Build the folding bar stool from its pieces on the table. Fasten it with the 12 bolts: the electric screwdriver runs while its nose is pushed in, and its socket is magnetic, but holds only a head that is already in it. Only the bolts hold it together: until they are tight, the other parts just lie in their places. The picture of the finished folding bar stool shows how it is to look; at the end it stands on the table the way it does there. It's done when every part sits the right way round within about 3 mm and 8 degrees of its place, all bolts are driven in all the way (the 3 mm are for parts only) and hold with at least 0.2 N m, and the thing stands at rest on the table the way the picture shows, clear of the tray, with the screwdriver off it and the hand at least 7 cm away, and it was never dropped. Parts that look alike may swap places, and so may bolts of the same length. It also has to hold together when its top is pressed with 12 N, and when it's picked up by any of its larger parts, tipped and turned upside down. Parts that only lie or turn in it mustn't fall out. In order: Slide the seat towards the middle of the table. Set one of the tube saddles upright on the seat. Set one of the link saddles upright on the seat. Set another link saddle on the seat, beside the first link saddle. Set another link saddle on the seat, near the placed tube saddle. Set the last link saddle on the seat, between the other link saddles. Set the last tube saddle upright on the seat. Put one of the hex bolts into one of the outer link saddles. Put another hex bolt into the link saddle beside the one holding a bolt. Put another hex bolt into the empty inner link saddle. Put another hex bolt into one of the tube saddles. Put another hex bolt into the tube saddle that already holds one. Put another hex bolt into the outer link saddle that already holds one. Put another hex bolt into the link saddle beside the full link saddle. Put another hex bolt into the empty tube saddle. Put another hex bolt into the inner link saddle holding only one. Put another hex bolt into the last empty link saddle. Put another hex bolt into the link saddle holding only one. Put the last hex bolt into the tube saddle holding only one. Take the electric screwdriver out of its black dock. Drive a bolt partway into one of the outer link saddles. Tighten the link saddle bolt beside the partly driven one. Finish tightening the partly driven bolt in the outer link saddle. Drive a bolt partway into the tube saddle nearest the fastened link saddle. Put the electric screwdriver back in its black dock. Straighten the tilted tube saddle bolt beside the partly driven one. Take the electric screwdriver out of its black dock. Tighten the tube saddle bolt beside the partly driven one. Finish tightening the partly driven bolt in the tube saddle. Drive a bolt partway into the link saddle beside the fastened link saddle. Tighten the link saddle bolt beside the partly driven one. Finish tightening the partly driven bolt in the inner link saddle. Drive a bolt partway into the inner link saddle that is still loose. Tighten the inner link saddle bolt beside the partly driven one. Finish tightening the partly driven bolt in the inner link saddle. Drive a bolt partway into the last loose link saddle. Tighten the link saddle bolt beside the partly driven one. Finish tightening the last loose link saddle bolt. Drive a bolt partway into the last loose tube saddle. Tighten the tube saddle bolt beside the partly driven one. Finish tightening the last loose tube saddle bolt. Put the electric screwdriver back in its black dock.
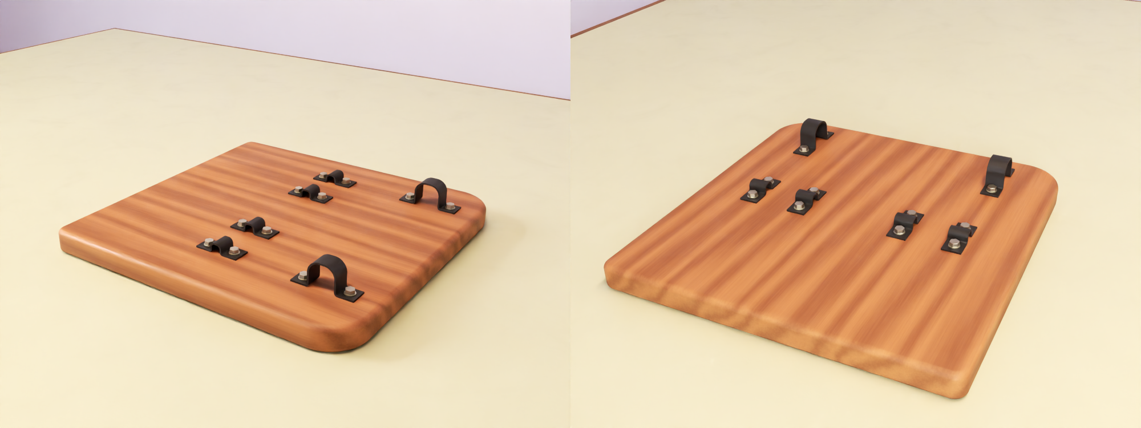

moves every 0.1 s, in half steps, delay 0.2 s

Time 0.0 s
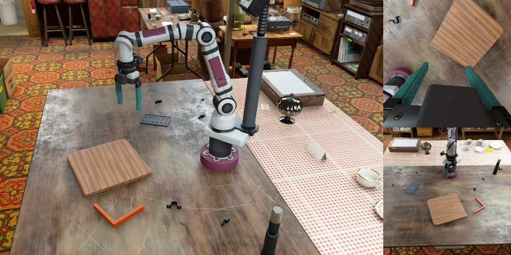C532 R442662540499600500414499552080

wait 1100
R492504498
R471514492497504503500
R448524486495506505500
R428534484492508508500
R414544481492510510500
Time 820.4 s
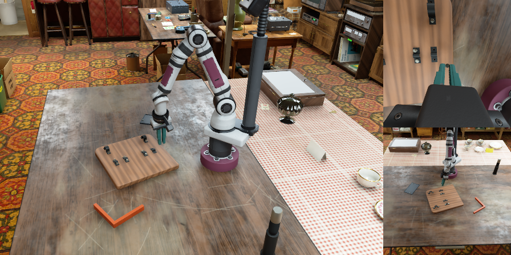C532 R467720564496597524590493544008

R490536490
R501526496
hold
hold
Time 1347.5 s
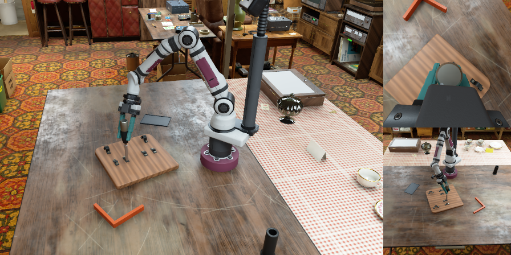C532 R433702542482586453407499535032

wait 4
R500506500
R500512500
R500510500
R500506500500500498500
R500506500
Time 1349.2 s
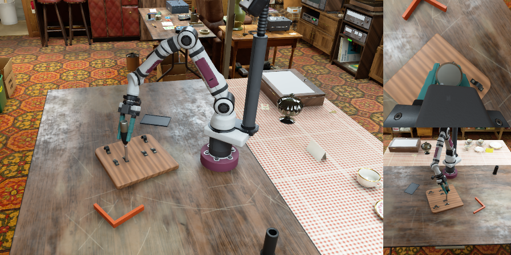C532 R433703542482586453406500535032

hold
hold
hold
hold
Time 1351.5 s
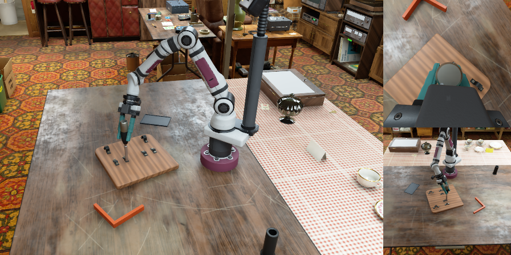C532 R433702542482586453406500535032

R485462521
R482476525
R486488519
R492496510
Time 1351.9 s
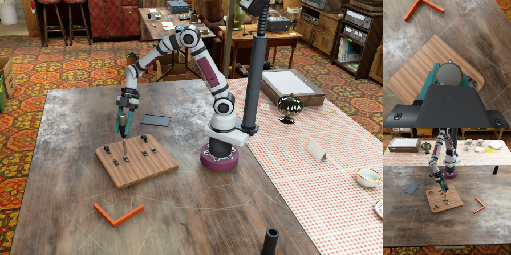C532 R431696545482587453406500535032

R497498503
hold
hold
hold
hold
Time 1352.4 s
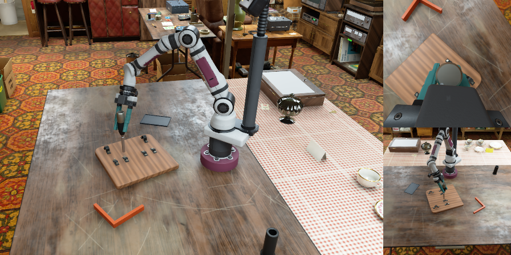C532 R429695547482587453406500535032

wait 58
R500504500
R500512500
R500518500
R500518500
R502514500
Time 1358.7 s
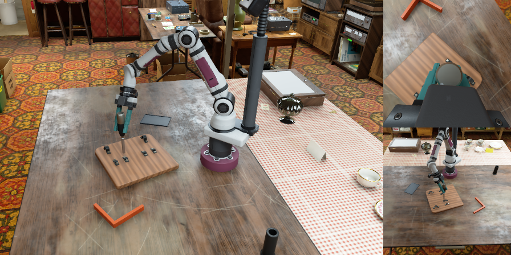C532 R429697547482587453406500535032

R502510502
R502506502
R500502500
hold
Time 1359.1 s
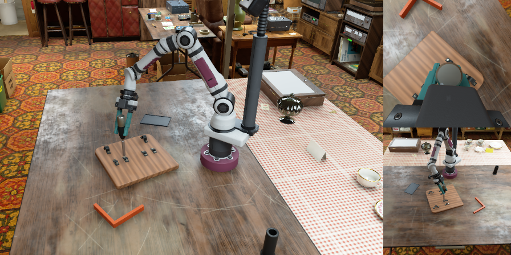C532 R429700548482587453406500535032

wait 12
R500504500
R502514500
R502516500
hold
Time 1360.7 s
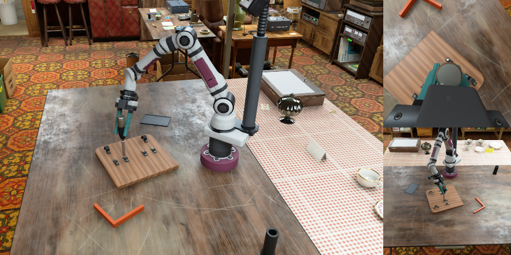C532 R429700547482587453406500535032

hold
hold
hold
hold
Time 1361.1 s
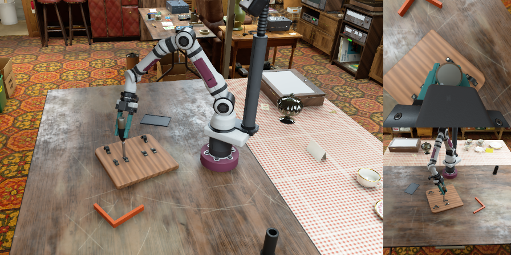C532 R429702548482586453406500535032

hold
hold
hold
hold
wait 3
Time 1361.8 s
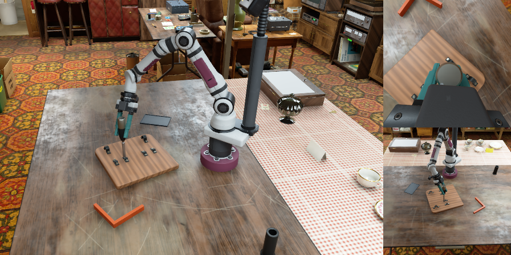C532 R429702548482586453406500535032

R500504500
R500506500
R500508500
hold
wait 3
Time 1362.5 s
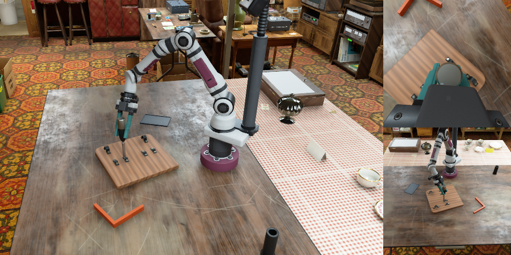C532 R429702548482586453406500535032

hold
hold
hold
hold
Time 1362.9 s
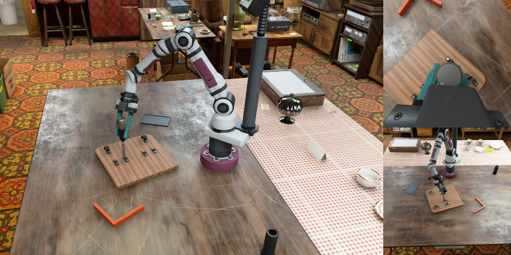C532 R429702548482586453406500535032

hold
hold
hold
hold
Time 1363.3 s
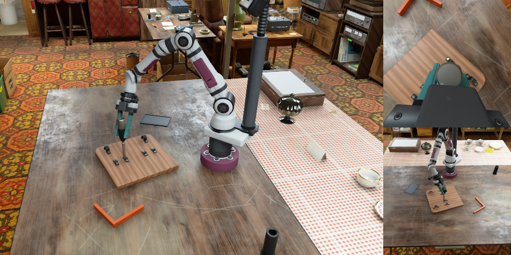C532 R429703548482586453406500535032

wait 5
R500506500
hold
hold
hold
R500506498
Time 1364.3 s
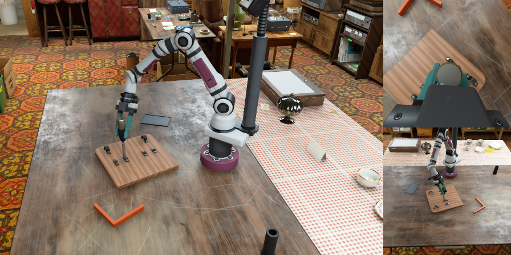C532 R429703548482586453406500535032

hold
hold
R500506500
hold
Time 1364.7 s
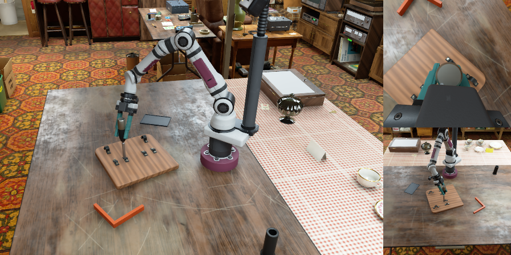C532 R429703548482587453406500535032

hold
hold
R500506500
hold
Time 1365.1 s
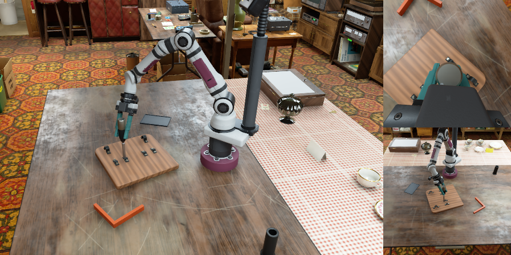C532 R429703548482587453406500535032

R500506500
hold
hold
R500506500
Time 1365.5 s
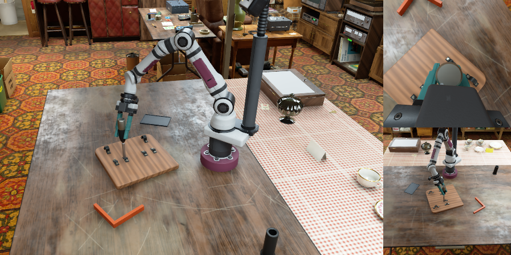C532 R429703548482586453406500535032

hold
hold
R500506498
hold
hold
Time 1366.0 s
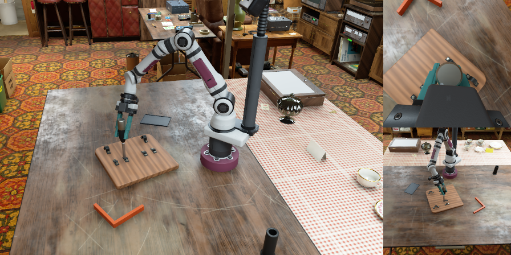C532 R429704548482586453406500535032

R500506500
hold
hold
hold
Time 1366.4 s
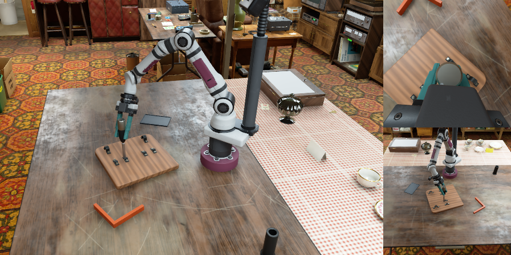C532 R429704548482587453406500535032

hold
hold
hold
hold
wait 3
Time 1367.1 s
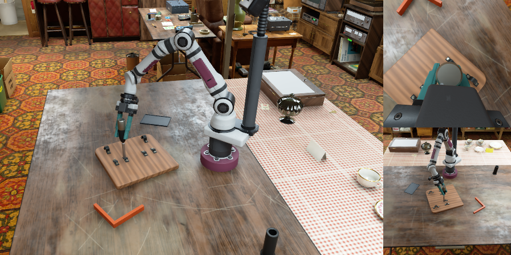C532 R429704548482587453407500535032

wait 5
R500498500
R500488500
R503474495
R507458485
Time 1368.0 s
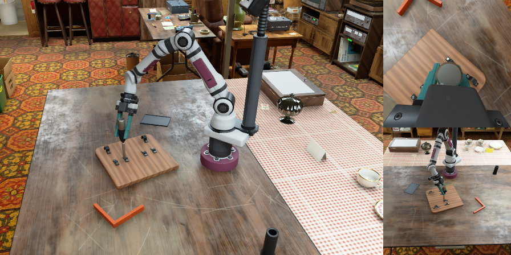C532 R429703548482586453406500535032

R513458478
R516474473
R515488477
hold
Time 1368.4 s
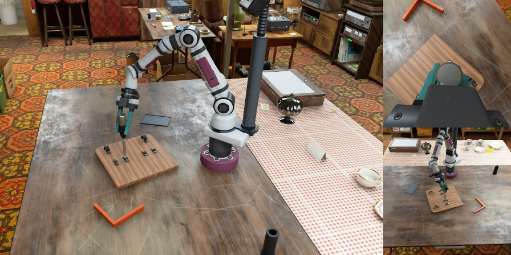C532 R431696544482587454407499536032

hold
hold
R500498500
hold
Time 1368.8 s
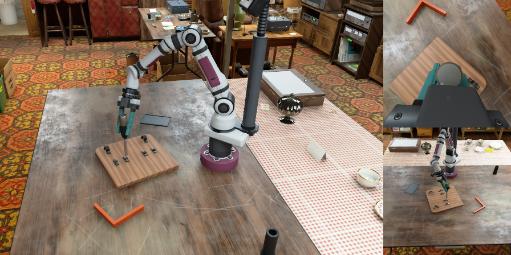C532 R433695542482587453406500535032

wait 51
R500506500
R502516500
R502520500
R502518502
R500514502
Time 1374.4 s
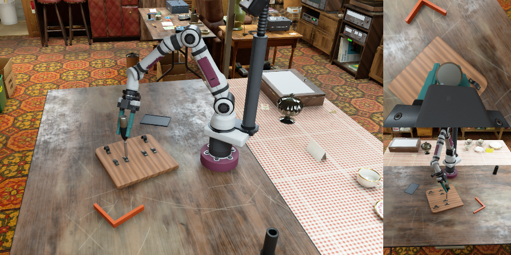C532 R433697542482586453406500535032

R500512500
hold
R500502500
hold
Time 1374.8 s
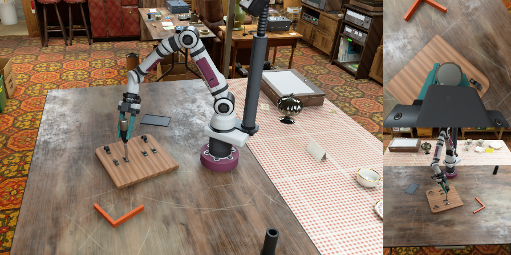C532 R433701542482587453406500535032

hold
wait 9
R500502500
R500506500
R502508500
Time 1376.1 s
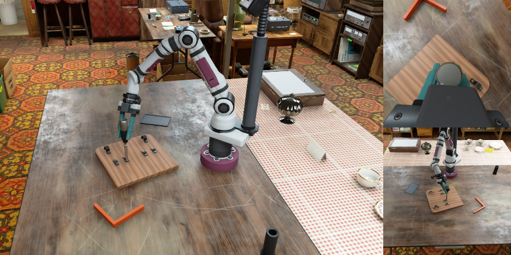C532 R433701542482587453406500535032

R502508500
R502510500
R500506500
hold
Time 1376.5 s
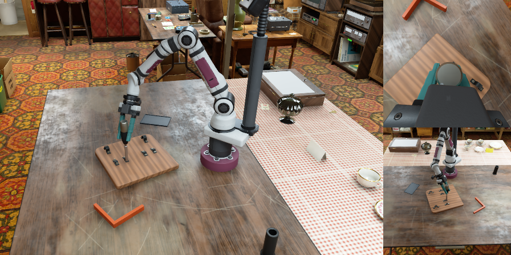C532 R433703542482586453407499535032

hold
R502506500
hold
R500506500
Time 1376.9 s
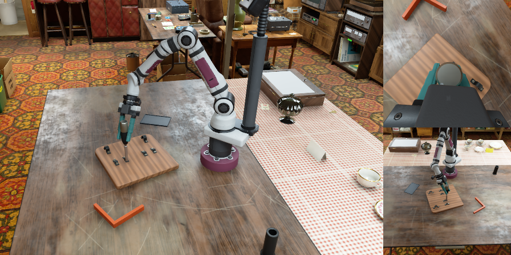C532 R433703542482586453406500535032

R500506500
hold
R502508500
hold
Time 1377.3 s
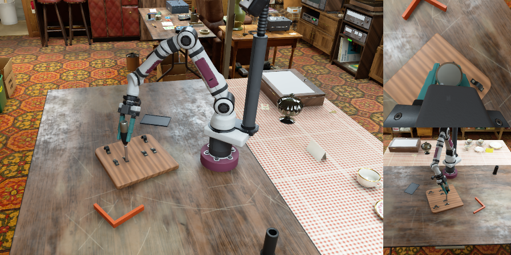C532 R433703542482586453406500535032

hold
hold
hold
R500506500
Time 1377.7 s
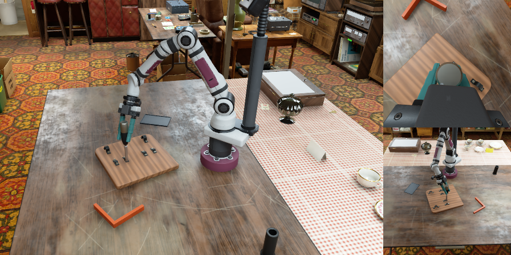C532 R433703542482586453406500535032

R500508500
hold
hold
hold
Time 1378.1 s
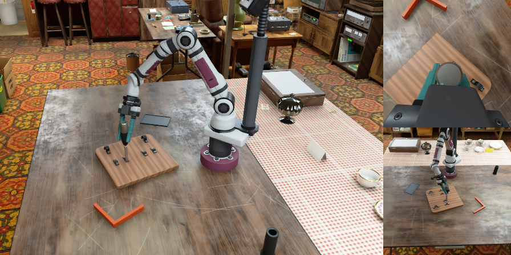C532 R433704542482586453406500535032

hold
hold
hold
hold
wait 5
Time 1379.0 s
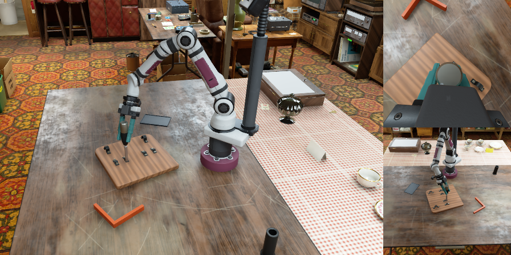C532 R433704542482586453406500535032

hold
hold
hold
hold
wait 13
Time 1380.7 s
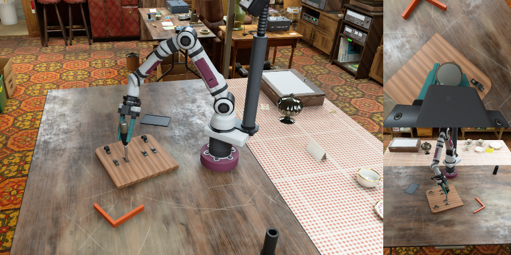C532 R433704542482586453406500535032

hold
hold
hold
hold
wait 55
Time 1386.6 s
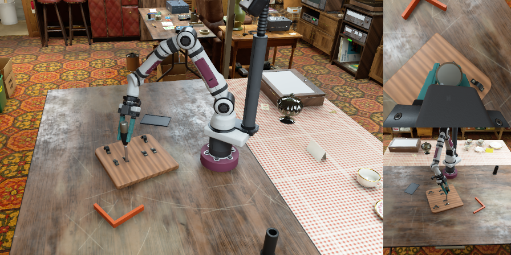C532 R433704542482586453406500535032

hold
hold
hold
hold
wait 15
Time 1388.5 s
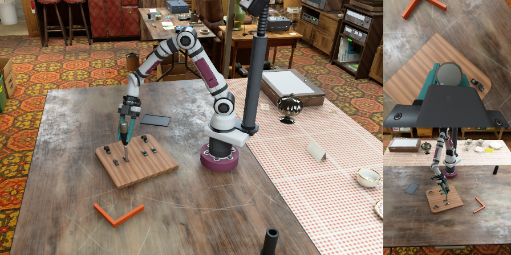C532 R433704542482586453406500535032

hold
hold
hold
hold
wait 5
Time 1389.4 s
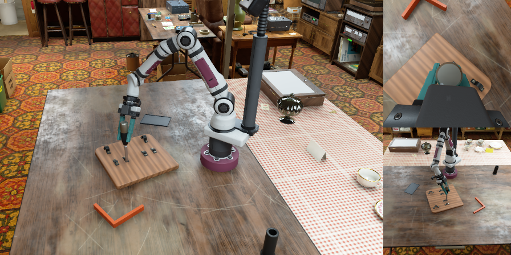C532 R433704542482586453406500535032

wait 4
R502496500
R500486498
R495476495
R486462491
R469464483
